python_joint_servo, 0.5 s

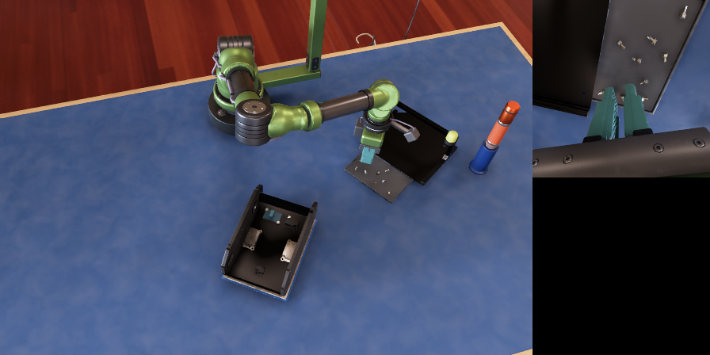R joints 11 74 86 116 -106 95 -163, 254 276 34, 0 0 -100, 85 -53 0, 13. Camera 962 -178 1086, -55 15 -82, 26 97 0
arm.servo_j([0.185, 1.288, 1.505, 2.020, -1.845, 1.665, -2.845])
arm.gripper.move(0.013)

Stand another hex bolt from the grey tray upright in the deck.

arm.servo_j([0.175, 1.308, 1.465, 2.024, -1.866, 1.630, -2.834])
